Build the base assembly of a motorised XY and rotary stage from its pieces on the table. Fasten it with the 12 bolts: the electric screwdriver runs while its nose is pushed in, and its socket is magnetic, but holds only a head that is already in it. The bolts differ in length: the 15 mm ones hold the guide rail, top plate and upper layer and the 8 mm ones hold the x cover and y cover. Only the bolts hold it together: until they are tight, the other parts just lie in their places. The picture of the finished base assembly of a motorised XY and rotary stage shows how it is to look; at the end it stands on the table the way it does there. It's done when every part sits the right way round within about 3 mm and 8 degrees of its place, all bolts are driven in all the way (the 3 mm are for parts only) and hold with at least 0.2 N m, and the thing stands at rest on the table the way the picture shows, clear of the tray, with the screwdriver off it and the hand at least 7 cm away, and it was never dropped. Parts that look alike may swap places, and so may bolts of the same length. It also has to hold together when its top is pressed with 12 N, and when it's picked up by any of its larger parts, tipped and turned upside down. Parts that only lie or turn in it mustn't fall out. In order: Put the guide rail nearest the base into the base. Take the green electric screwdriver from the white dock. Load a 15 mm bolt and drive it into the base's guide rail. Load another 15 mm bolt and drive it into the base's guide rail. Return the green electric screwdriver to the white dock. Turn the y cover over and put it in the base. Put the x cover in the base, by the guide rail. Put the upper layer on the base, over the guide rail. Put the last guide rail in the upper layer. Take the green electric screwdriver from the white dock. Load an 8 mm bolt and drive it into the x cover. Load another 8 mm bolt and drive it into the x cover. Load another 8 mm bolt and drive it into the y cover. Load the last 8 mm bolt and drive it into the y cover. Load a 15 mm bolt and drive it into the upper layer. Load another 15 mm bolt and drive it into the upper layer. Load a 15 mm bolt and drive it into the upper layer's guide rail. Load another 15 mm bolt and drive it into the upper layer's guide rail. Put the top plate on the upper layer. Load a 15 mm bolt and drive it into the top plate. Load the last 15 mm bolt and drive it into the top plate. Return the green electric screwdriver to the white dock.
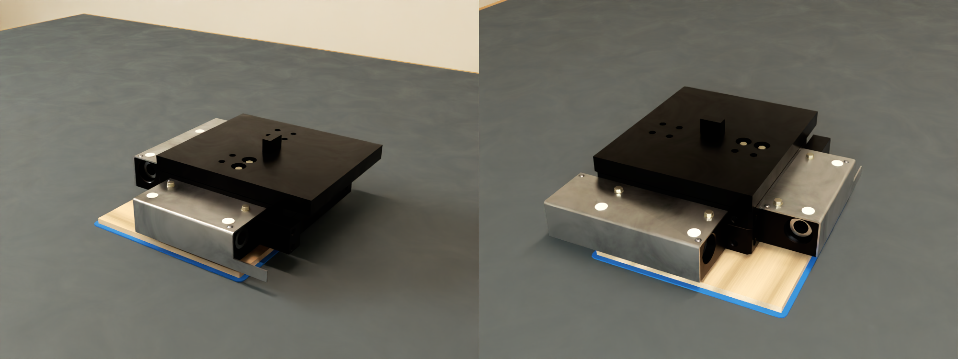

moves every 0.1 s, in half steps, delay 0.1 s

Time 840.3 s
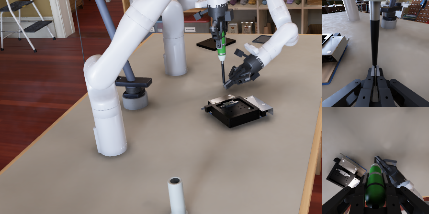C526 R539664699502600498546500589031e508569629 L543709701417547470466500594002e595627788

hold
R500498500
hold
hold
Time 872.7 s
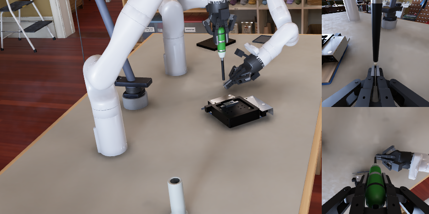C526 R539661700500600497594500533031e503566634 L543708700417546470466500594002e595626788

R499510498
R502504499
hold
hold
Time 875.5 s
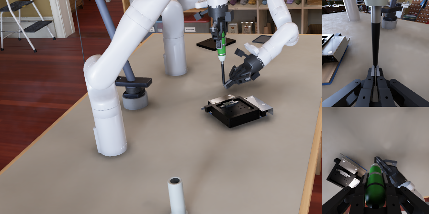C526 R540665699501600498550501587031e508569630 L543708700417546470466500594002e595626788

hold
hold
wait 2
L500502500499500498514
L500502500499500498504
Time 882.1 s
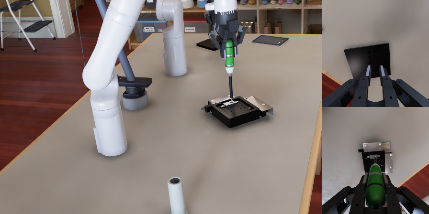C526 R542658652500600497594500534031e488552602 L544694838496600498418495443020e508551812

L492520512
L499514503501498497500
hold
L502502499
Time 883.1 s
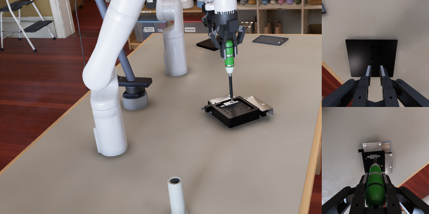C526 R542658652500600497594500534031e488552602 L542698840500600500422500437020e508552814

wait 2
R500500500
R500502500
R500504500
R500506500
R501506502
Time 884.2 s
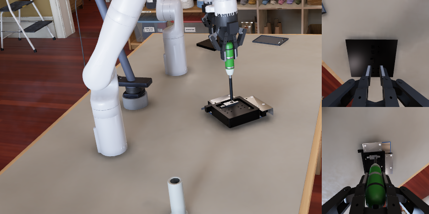C526 R542660652500600497594501534031e489553602 L542698840500600500422500437020e508552814

R501504497
R499504498
hold
R500498500
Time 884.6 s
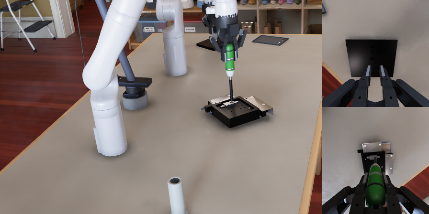C526 R542661652500600498594501534031e489553602 L542698840500600500422500437020e508552814

hold
hold
hold
R500504500
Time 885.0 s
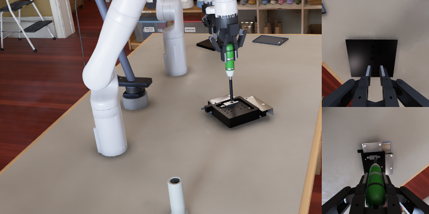C526 R542661652500600497594501534031e489553602 L542698840500600500422500437020e508552814

R500508500
R500512500
R500512500
R500516500
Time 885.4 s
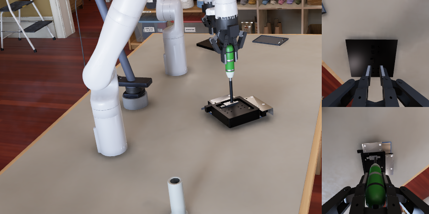C526 R542662652500600497594501534031e490553602 L542698840500600500422500437020e508552814

R501516497
hold
hold
R499512498
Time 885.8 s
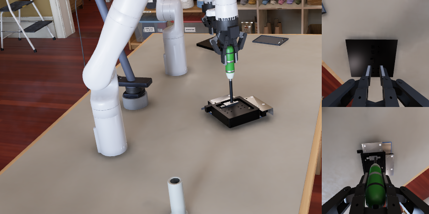C526 R542663652500600497594501534031e491554602 L542698840500600500422500437020e508552814

hold
R499512498
R501514497
hold
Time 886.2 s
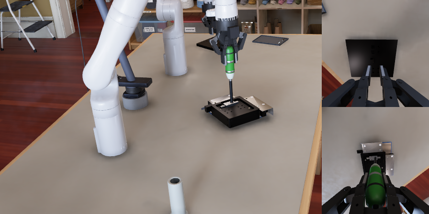C526 R542663652500600497594501534031e491554602 L542698840500600500422500437020e508552814

R501514497
R499514498
hold
R499514498
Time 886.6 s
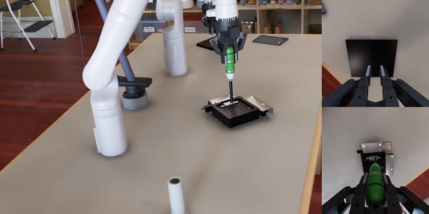C526 R542663652500600497594501534031e491554602 L542698840500600500422500437020e508552814

hold
hold
R501514497
hold
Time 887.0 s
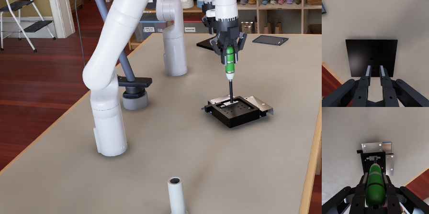C526 R542664652500600497594501534031e491554602 L542698840500600500422500437020e508552814

hold
R499514498
hold
R499514498
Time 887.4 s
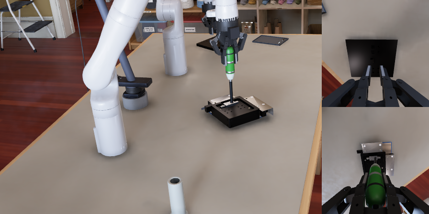C526 R542664652500600497594501534031e491554602 L542698840500600500422500437020e508552814

hold
hold
hold
R501514497
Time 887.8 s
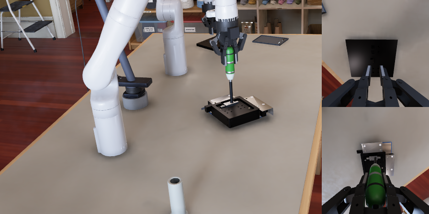C526 R542664652500600497594501534031e491554602 L542698840500600500422500437020e508552814

hold
hold
hold
R499514498
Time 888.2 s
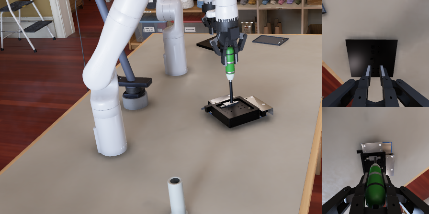C526 R542664652500600497594501534031e491554602 L542698840500600500422500437020e508552814

hold
hold
hold
hold
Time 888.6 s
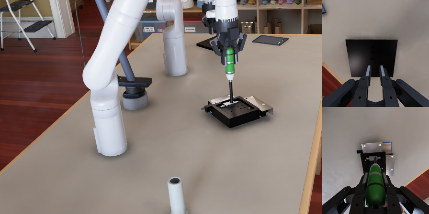C526 R542664652500600497594501534031e491554602 L542698840500600500422500437020e508552814

hold
hold
hold
hold
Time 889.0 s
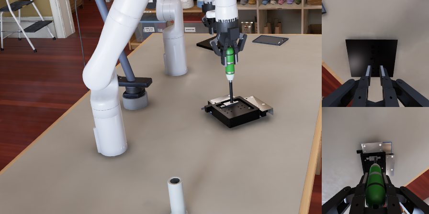C526 R542664652500600497594501534031e491554602 L542698840500600500422500437020e508552814

R501514497
hold
hold
R499512498
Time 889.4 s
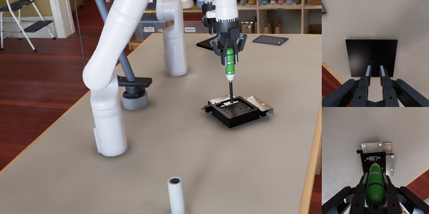C526 R542664652500600497594501534031e491554602 L542698840500600500422500437020e508552814

R499514498
hold
hold
hold
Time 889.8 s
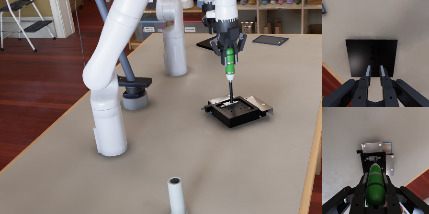C526 R542664652500600497594501534031e491554602 L542698840500600500422500437020e508552814

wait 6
Re485490527
hold
hold
hold
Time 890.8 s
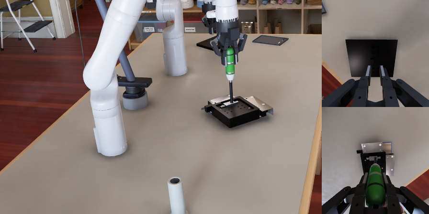C526 R542664652500600498594501534031e489553605 L542698840500600500422500437020e508552814

hold
hold
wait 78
R499508498
R499498498
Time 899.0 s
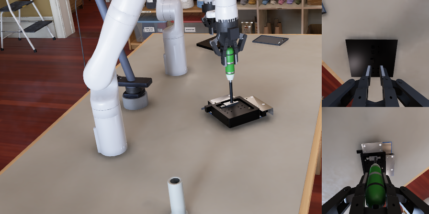C526 R542664652500600497594501534031e489553606 L542698840500600500422500437020e508552814

R499482496
R499466492500504500500
R497446480499508498500
R493438460500512500500
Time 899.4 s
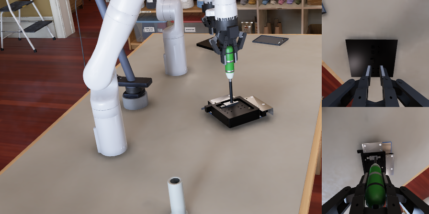C526 R541661651500600497594500533031e487551605 L542698840500600500422500437020e508552814

R487444437500518500500
R483452417503524501500
R480456407503526501500
R479460401500528500500
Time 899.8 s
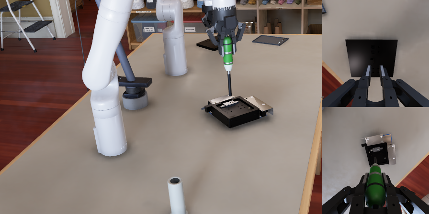C526 R539650640501600498598500521031e475546601 L542698840500600500422500437020e508552814

R481462398500528500500
R482462398501528502500
R482464398501528502500
R480470403501526502500
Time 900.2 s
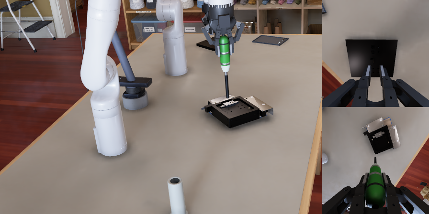C526 R535642619500600499600500501031e462543597 L542698840500600500422500437020e508552814

R480480407500524500500
R482488425500520500500
R488494447500514500500
R494496472
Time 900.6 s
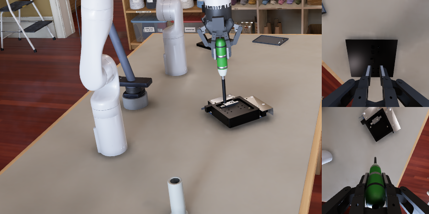C526 R531638600500600500599500484031e454541597 L542698840500600500422500437020e508552814

R497498486500504500500
hold
hold
hold
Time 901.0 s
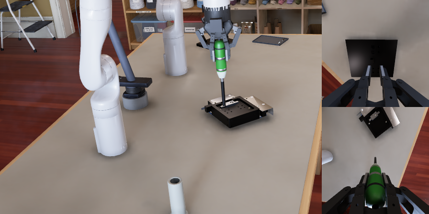C526 R530637596500600500598500480031e453541597 L542698840500600500422500437020e508552814

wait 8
L500504500
L503510501
L506520504
L509528507502502499500
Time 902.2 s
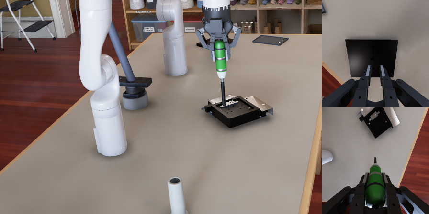C526 R530637596500600500598500480031e453541597 L542699840500600500422500437020e508553815

L509532507
R500498500501500502500 L508530505
L504524505
L501518502
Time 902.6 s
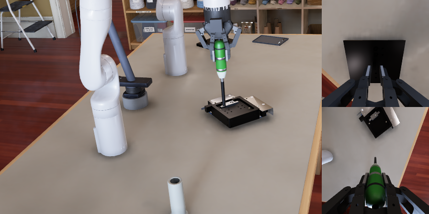C526 R530637596499600500598501480031e454541596 L544705842500600500422501438020e513557820

L500514500
L499508498
L499504498
hold
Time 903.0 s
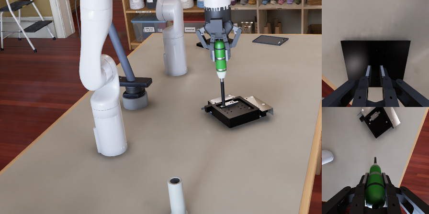C526 R530637596499600500598501480031e454541596 L544708842500600500422501438020e514558821

hold
hold
hold
L500500500500500500480
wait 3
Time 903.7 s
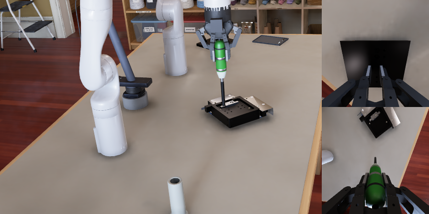C526 R530637596499600500598501480031e454541596 L544708842500600501422501438008e514558821

hold
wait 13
R499498498
R497498493500502500500 L499496498
R491496476500508500500 L499486498
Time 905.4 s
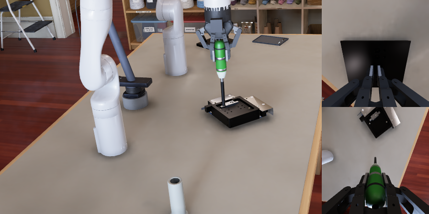C526 R530637596499600500598501480031e454541596 L544708842500600501422501438008e514558821

R484492457500514500500 L501470497
R477492434500522500500 L504450500502502499500
R471496419500526500500 L504436494500504500500
R471500423500524500500 L504434477500514500500
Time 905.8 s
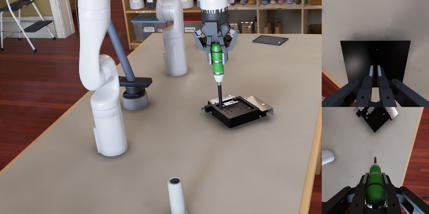C526 R526636586499600500595501469031e451541597 L544702841500600500421500439008e512555818

R478502442500518500500 L508440460502524499500e466468451
R488502468498510501500 L519454437500534500500
R495502482498506501500 L534464425500542500500
L548476413498546501500
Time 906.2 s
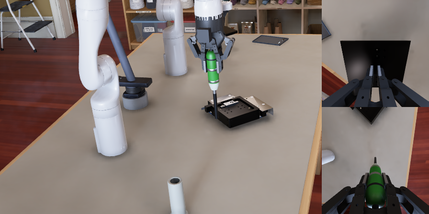C526 R522637576499600501591501458031e449540596 L547691831500600501411501455008e505549808

L558484410500548500500
R501498502 L561488408500548500500
L563488407499550498500
L563492406498550501500
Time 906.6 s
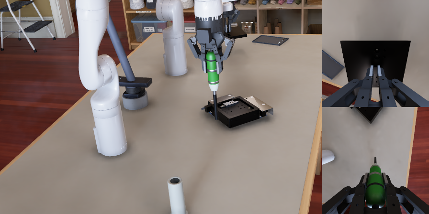C526 R522637575499600500591501458031e449540596 L559688812500600501401500488008e510547801

L563496406498548501500
L563494406498548501500
L558490405499548498500
L543490400499548498500
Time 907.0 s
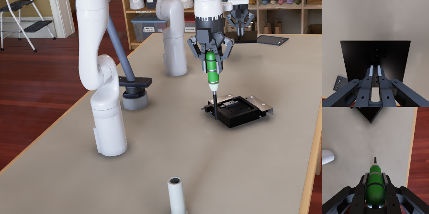C526 R522637575499600500591501458031e449540596 L571687793500600500403499524008e519548799

L525490396499548498500
L506492393498550501500
L495494391498550501500
L488494391500548500500
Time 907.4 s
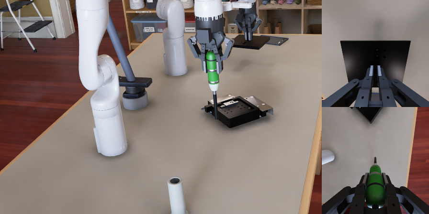C526 R522637575499600500591501458031e449540596 L576686771500600501418500557008e526549795

L486490390500548500500
L486488390498550501500
L486488390498548501500
L483490389498548501500
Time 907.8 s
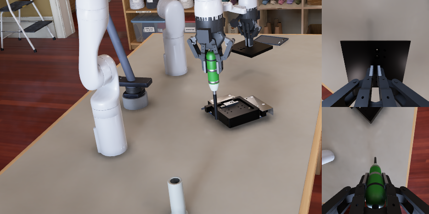C526 R523637575499600500591501458031e449540596 L573685748500600500442500582008e532549788

L483490389497548499500
L480488390498548501500
L474486388498548501500
L465486391500550500500
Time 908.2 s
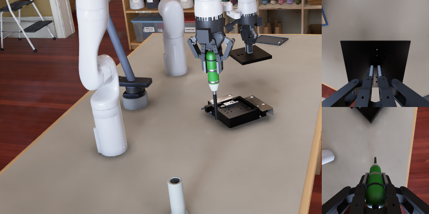C526 R522637575499600500591501458031e449540596 L568684725500600500474500597008e541551779

L461488393499550498500
L463490396498548501500
L465490396498548501500
L463490396498548501500
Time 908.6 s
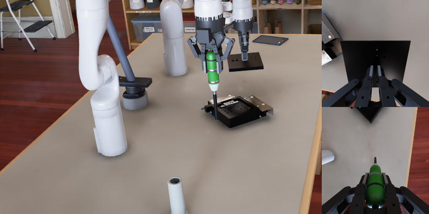C526 R522637575499600500591501458031e449540596 L560682701500600500514500599008e551556764

L459488392498548501500
L460488395500548500500
L460486395499548498500
L462486399497548499500
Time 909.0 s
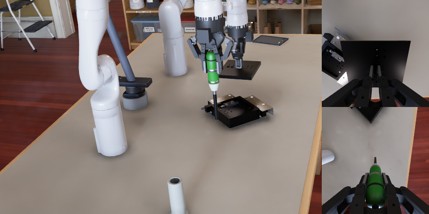C526 R523637575499600500591501458031e449540596 L553680682500600500543500590008e557561752

L465486398498548501500
L466490400500548500500
L463492396498548501500
L464502400497546499500
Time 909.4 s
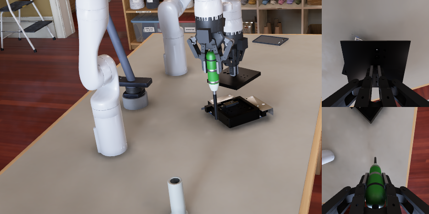C526 R522637575499600500591501458031e449540596 L544678658499600500575500566008e561571730

L475514407499544498500e508558414
L485528427500536500500
L493534449498526501500
L499536475497514499500
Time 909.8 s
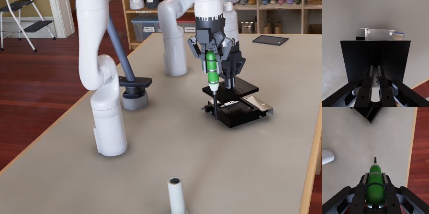C526 R523637575499600500591501458031e449540596 L540683643500600500589500546008e562580716

L501534491
L502530499
L503526501
L501522502
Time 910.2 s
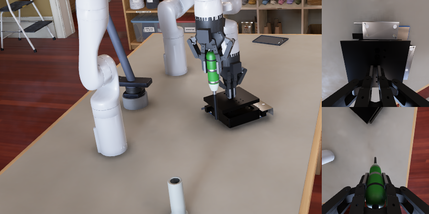C526 R522637575499600500591501458031e449540596 L540691641500600499591500542008e564586712

L501518504
L501508502
L501500502
hold
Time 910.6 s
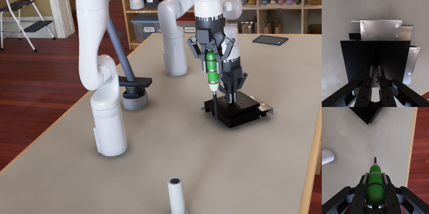C526 R523637575499600500591501458031e449540596 L540694641500600499591500542008e564587711

hold
hold
hold
L499494498501502502500
hold
